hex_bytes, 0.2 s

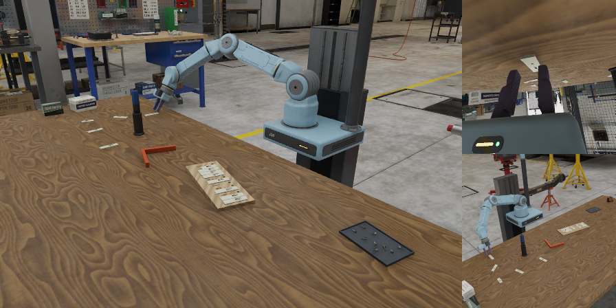R -370 522 1765, -44 84 -32, 58 0 -81, 28. Base. Camera 551, 0 40 92, 100 0 0

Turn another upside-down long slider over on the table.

8317FE8448008008009DC800800800
